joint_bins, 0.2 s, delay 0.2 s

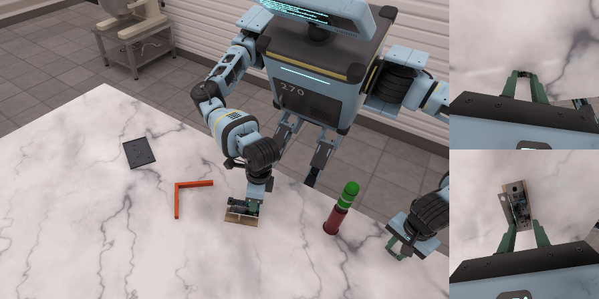R joints 107 -1 -77 71 72 -98 -46, 537 54 81, 0 0 -100, -91 -42 0, 35. L joints 126 84 -116 114 -98 72 10, 399 454 12, 0 -1 -100, -36 -93 1, 27. Torso joints 357. Base. Camera 990 261 798, -58 -40 -71, -58 81 1

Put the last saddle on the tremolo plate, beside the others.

128 128 128 128 128 128 128 81 129 129 130 129 129 131 127 0 128 128 128 128
